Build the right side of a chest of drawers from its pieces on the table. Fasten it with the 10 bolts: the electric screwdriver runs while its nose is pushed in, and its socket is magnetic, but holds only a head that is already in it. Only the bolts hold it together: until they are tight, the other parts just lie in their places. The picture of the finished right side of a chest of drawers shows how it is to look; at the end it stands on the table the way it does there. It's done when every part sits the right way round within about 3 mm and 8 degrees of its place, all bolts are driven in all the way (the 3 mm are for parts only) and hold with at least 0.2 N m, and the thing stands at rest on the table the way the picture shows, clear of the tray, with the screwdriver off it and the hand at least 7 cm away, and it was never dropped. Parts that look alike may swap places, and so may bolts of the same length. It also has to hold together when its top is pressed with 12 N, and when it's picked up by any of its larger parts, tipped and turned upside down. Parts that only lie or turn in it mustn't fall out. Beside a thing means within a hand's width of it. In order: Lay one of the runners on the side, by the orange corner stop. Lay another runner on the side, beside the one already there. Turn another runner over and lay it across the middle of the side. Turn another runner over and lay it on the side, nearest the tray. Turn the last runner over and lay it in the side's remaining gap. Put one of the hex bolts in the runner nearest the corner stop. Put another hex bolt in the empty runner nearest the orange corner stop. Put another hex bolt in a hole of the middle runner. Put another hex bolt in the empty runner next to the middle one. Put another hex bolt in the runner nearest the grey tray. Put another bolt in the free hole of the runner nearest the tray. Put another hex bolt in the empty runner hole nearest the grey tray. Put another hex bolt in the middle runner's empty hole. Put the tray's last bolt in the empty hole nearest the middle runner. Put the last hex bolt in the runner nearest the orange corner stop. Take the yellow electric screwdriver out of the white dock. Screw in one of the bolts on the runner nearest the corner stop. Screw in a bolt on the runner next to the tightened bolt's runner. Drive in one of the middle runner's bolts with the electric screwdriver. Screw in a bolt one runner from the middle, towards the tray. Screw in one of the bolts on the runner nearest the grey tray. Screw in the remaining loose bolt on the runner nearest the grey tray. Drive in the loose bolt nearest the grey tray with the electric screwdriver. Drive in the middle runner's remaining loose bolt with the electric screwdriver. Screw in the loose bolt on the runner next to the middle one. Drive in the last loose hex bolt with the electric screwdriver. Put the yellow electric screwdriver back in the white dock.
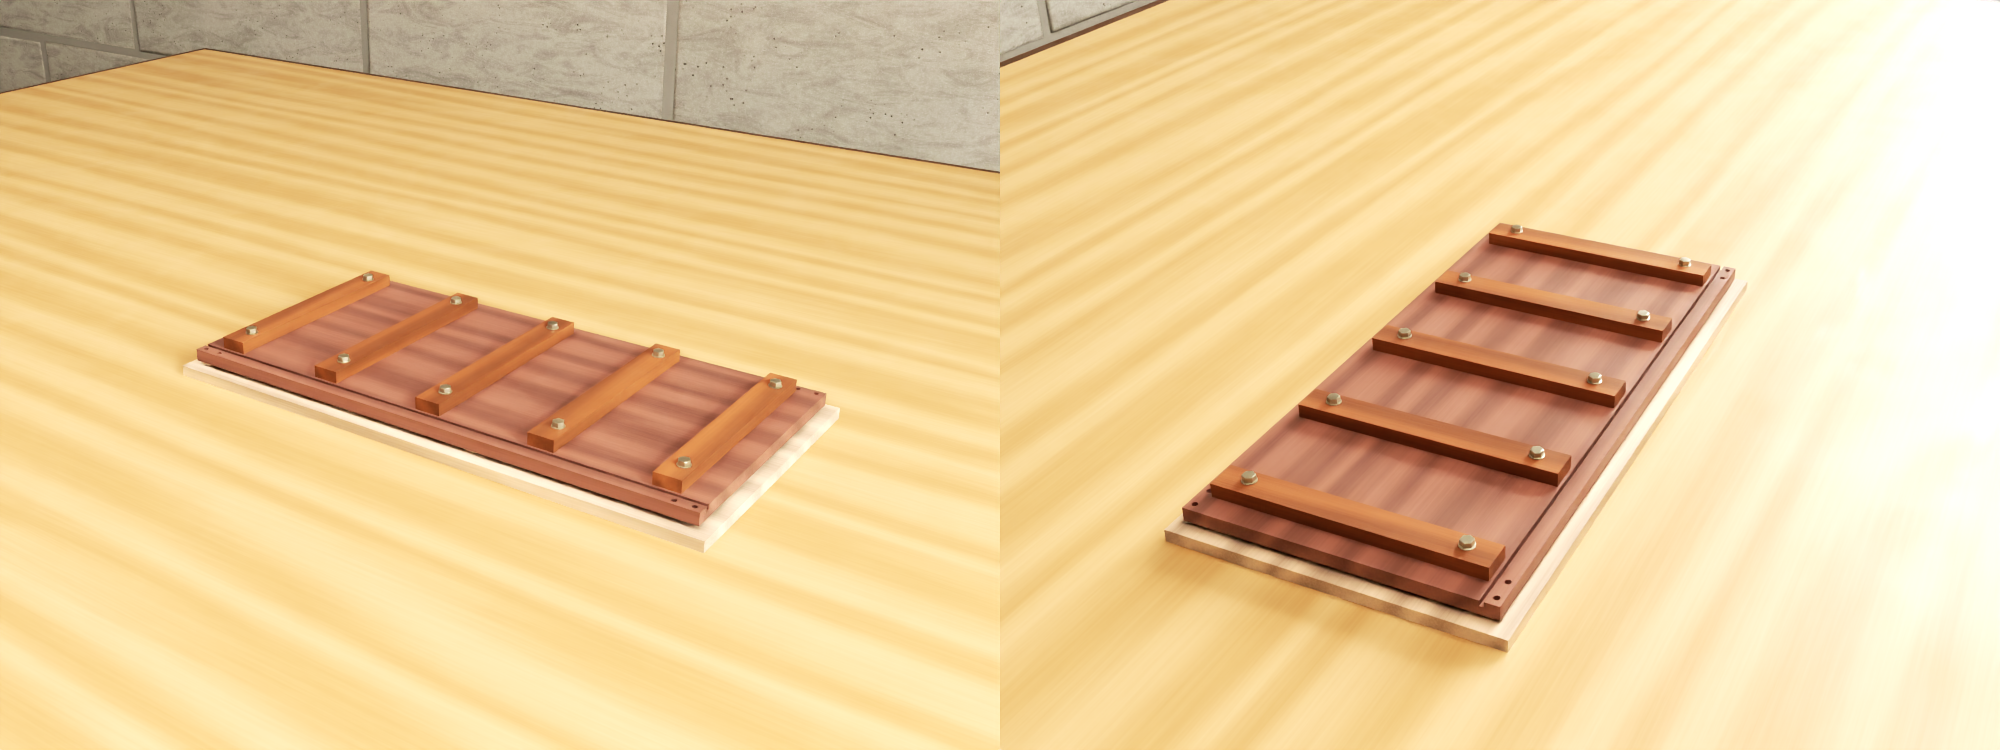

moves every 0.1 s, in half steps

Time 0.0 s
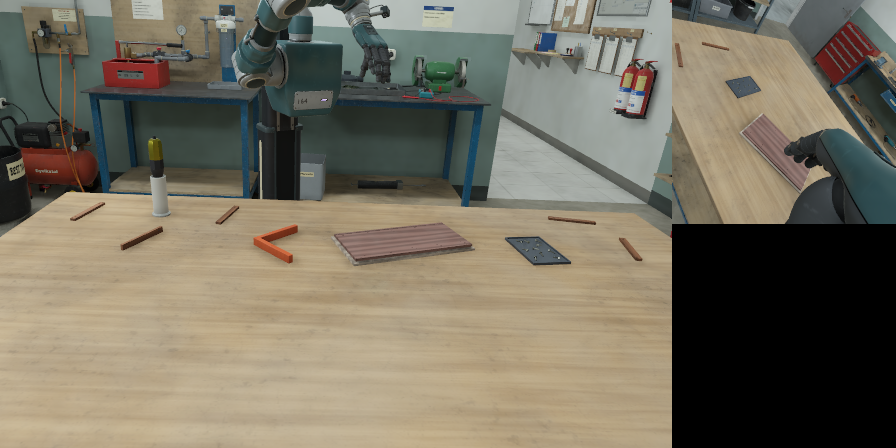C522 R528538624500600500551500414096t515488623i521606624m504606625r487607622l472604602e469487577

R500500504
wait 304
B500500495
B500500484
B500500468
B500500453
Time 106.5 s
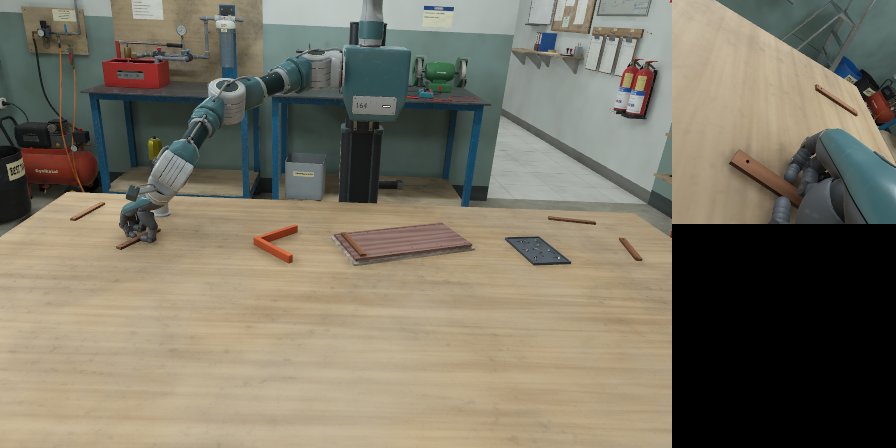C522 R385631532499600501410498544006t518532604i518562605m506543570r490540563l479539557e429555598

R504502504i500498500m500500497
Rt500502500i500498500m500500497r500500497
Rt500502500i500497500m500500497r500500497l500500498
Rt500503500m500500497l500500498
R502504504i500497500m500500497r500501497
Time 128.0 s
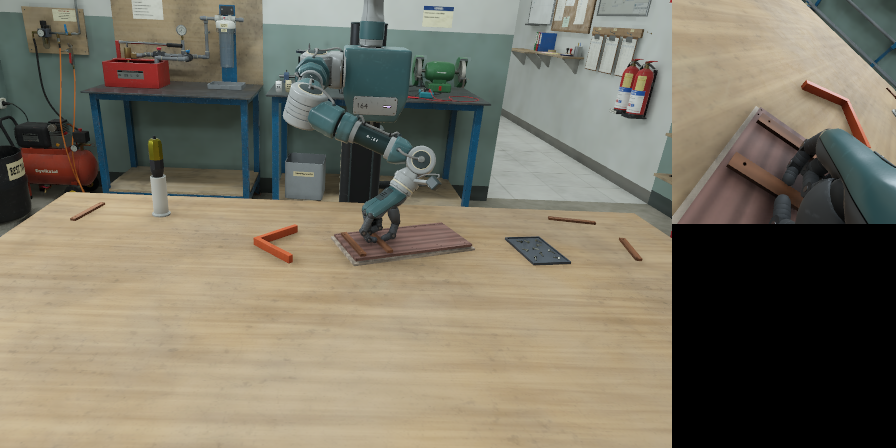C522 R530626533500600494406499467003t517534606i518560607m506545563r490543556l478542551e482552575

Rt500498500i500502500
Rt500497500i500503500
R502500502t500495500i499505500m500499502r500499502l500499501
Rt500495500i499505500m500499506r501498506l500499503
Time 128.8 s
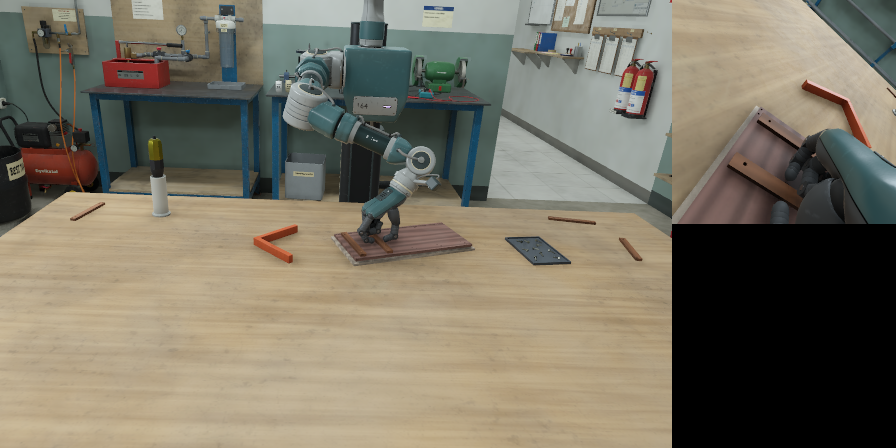C522 R530627533500600494406499467012t517528606i517566607m506543571r490541562l478540557e482552575

Rr500499503l500499503
R502498502t500498500m500500501
Rr500500501
hold
Rt500501500
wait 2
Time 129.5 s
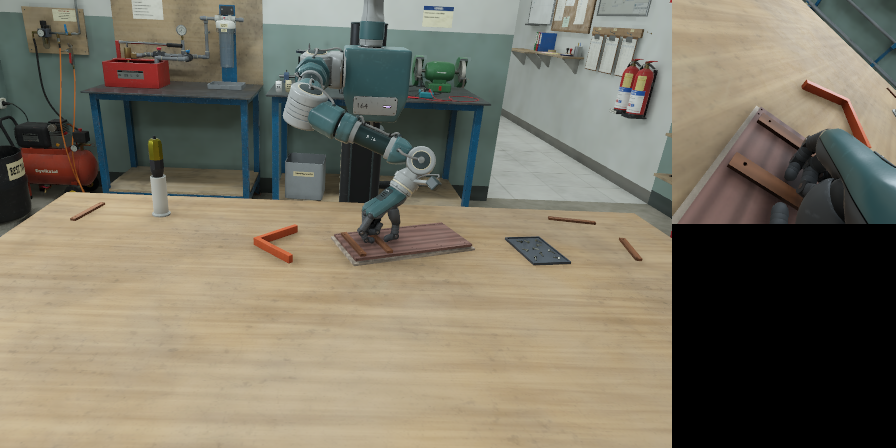C522 R530626533500600494406499466013t517527606i517566607m506543574r490540566l478539559e482552575

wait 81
R500492502
R500478502
R500456502
R502436502
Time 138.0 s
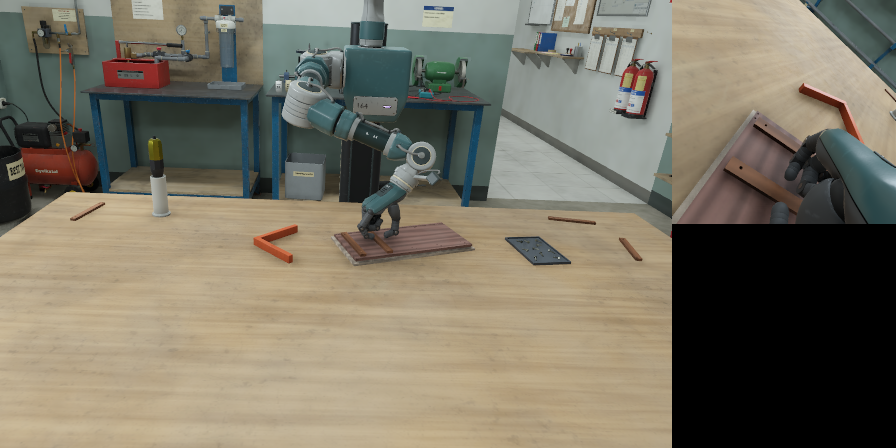C522 R530623533500600494406499466013t517527606i517566607m506543574r490540566l478539559e481550575

R502424502e494458496
R502424502
R502432502
R502450502
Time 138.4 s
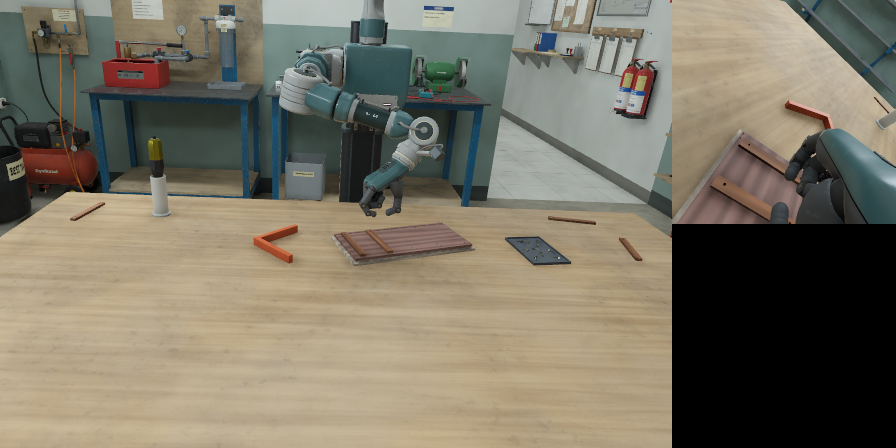C522 R530608533501600494406499466013t517527606i517566607m506543574r490540566l478539559e479542574

R502466502
R502484502
hold
hold
hold
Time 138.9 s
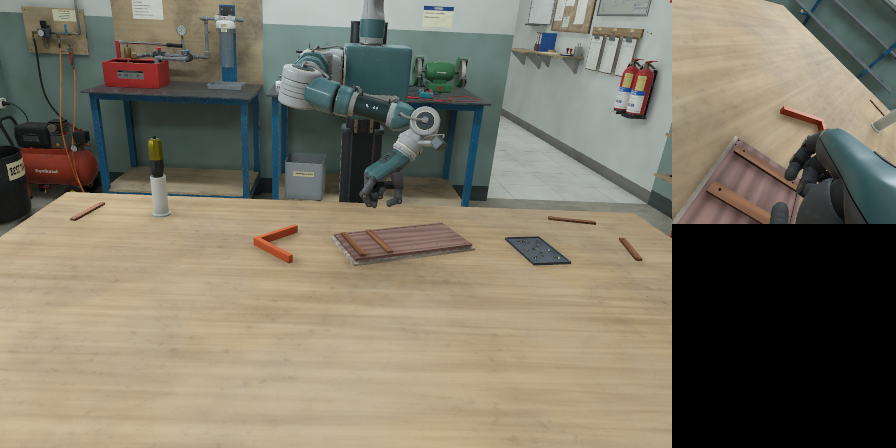C522 R530604533500600494406499467013t517527606i517566607m506543574r490540566l478539559e478540574

hold
B500499500
B500494500
B500486500
B500476500
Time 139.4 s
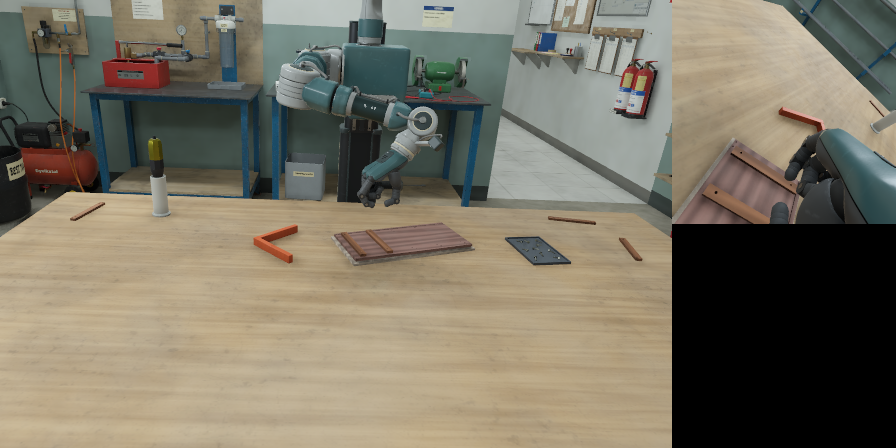C522 R527604533500600494406498466013t517527606i517566607m506543574r490540566l478539559e476540574

B500467500
B500459500
R496498502 B500453500
B500447500
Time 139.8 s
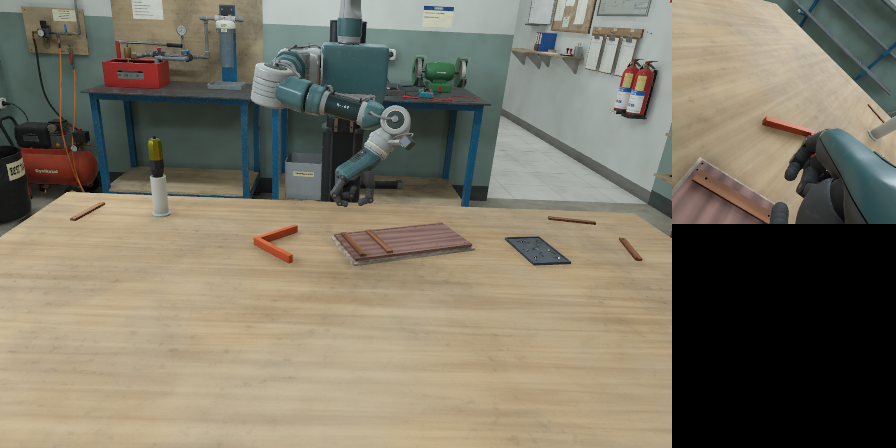C522 R510604533500600494406498467013t517527606i517566607m506543574r490540566l478539559e461540574

B500443500
B500439501
B500438501
B500437500
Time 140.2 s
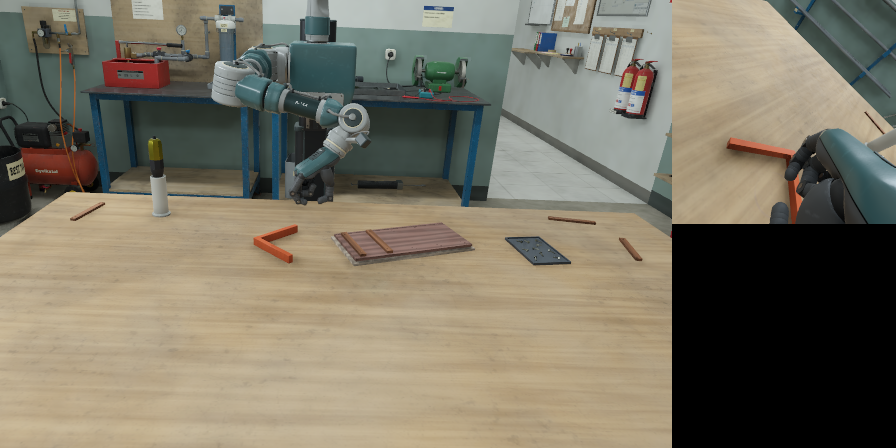C522 R485604533500600494406499466013t517527606i517566607m506543574r490540566l478539559e437540574

B500438500
B500439500
B500443500
B500447500
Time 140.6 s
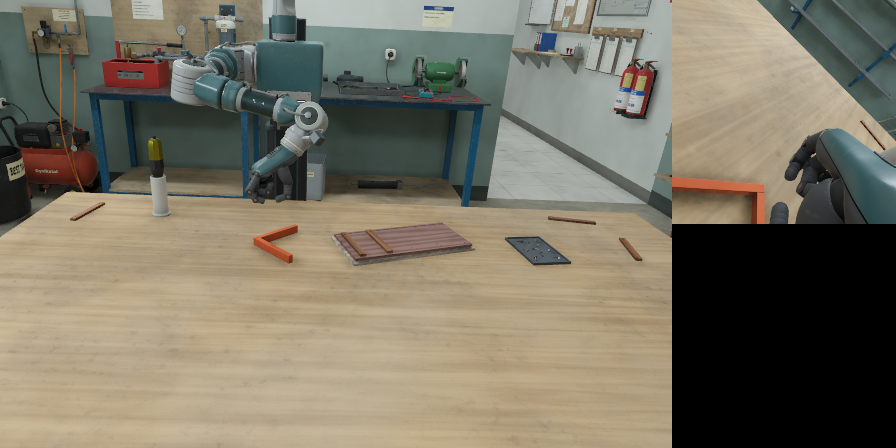C522 R461604533501600494406499466013t517527606i517566607m506543574r490540566l478539559e413540574

B500453500
B500460501
B500468500
B500476500
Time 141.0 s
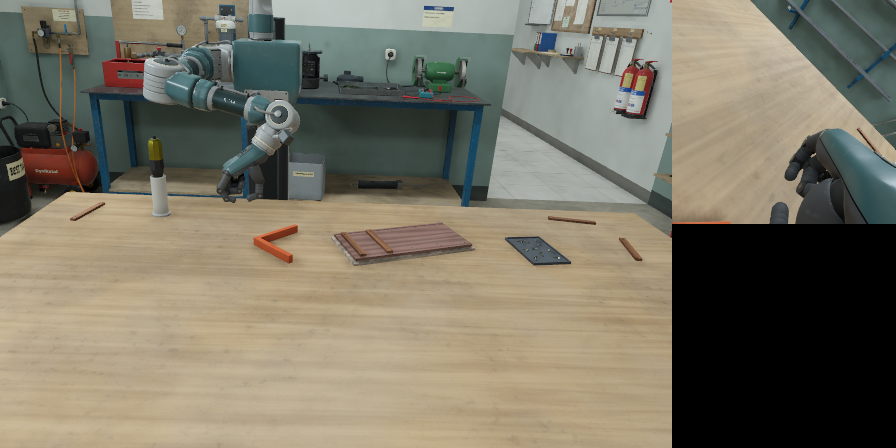C522 R446604533501600494406499466013t517527606i517566607m506543574r490540566l478539559e396540574

B500484500
hold
hold
hold
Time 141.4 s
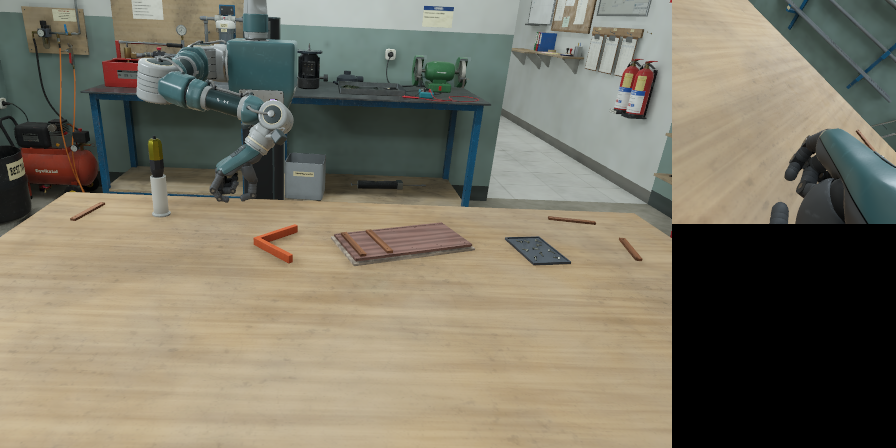C522 R443604533500600494406498466013t517527606i517566607m506543574r490540566l478539559e392540574

hold
hold
hold
hold
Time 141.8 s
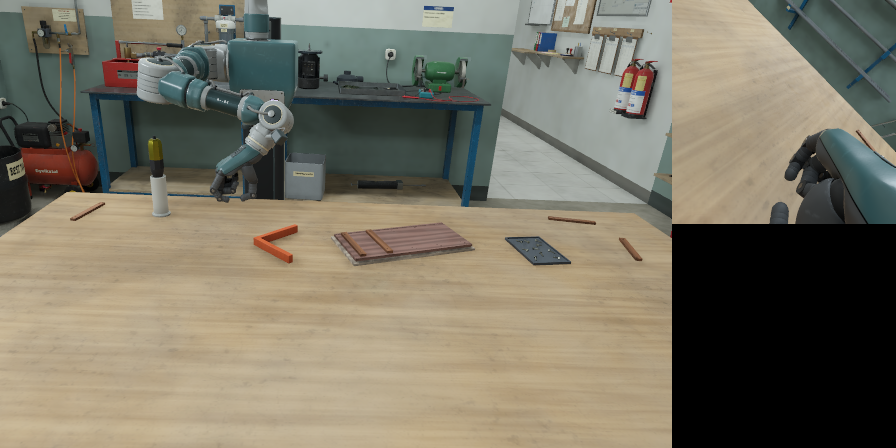C522 R443604533500600494406499466013t517527606i517566607m506543574r490540566l478539559e392540574

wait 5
R502498502
hold
Re500508500
hold
R500498502e498518500
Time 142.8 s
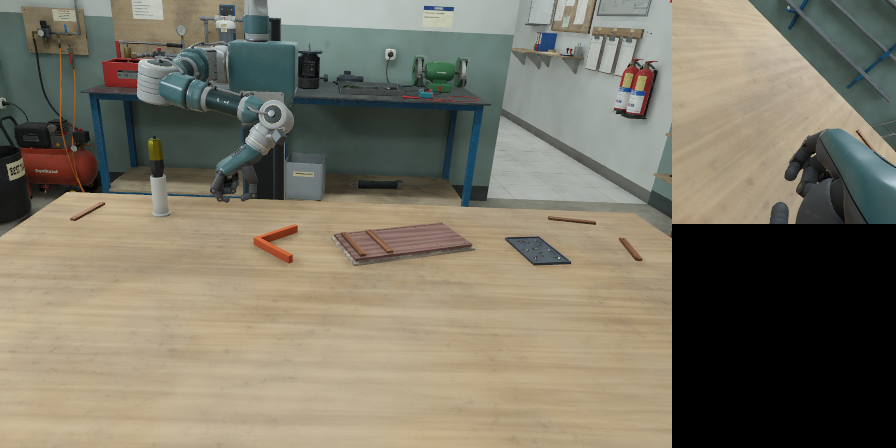C522 R443604533500600494406499466013t517527606i517566607m506543574r490540566l478539559e392541574

Re498520500
Re498524500
Re500522500
hold
